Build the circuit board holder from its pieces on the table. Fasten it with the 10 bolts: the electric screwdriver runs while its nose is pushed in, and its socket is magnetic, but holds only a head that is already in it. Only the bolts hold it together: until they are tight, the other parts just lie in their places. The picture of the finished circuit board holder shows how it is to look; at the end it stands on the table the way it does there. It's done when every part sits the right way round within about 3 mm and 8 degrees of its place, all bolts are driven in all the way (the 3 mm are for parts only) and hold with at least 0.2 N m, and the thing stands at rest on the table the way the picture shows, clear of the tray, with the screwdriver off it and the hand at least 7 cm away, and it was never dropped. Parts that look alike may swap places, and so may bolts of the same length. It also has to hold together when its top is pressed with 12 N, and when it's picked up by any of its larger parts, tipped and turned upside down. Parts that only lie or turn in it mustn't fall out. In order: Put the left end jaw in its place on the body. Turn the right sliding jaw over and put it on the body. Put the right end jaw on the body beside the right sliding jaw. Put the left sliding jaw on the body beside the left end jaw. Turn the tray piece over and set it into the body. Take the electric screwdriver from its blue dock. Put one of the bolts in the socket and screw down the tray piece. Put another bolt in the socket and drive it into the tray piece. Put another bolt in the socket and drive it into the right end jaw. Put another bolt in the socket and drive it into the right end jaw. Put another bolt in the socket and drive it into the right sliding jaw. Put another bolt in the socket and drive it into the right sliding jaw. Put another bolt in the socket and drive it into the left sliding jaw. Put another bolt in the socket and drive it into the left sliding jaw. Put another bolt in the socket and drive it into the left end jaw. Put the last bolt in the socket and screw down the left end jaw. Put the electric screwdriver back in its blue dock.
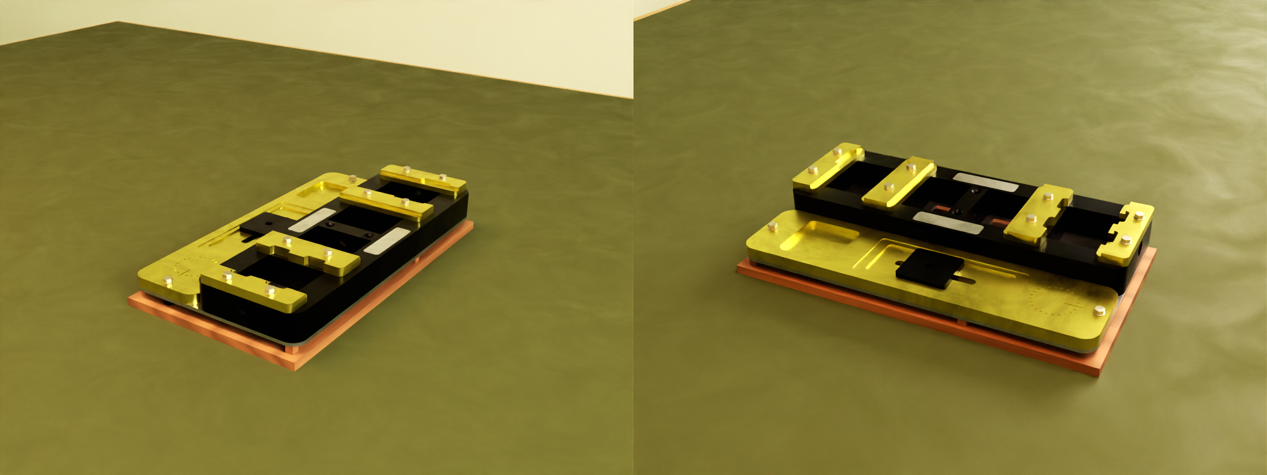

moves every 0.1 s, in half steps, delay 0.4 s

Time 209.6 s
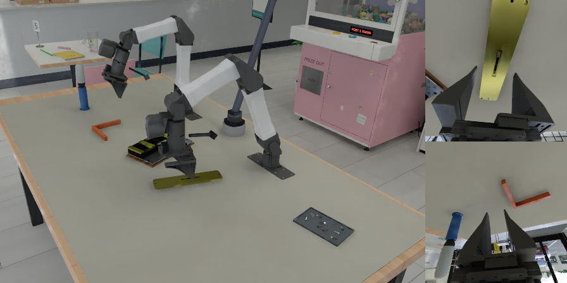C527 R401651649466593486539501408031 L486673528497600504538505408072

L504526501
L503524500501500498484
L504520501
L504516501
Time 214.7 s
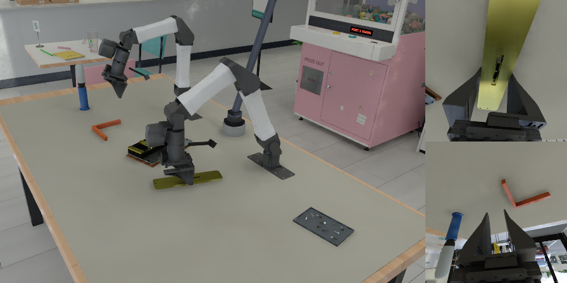C527 R401651649466593486539500408031 L486680528498600504538505408054

R549468407454464516500 L444412534503482541500
R556462410454462516500 L429424555508476555500
R567458415454460516500 L426428570515476562500
R576456421455458515500 L431428576523478561500
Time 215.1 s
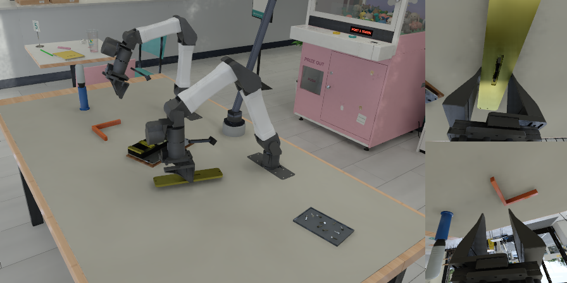C527 R404649639463587469549490413048 L485674529496600505539506408054

R584456430455456515500 L435422581530480561500
R591454437458454514500 L438414588535484562500
R597454446458452514500 L442404596539490559500
R599454457461452514500 L452396598543496557500
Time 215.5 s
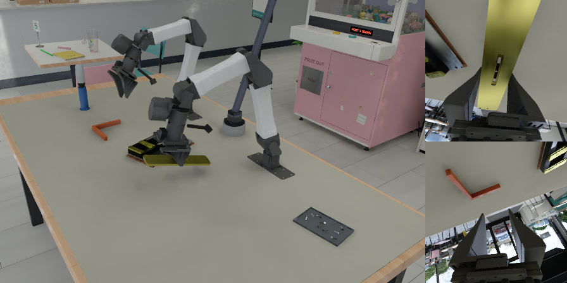C527 R414642623467570437570473434048 L473662538464593508546525415054

R602456470461450514500 L465392601547500555500
R607460480461450514500 L484392599549506552500
R607466490464450513500 L504394598548512546500
R610470500465448515500 L521396598548518544500
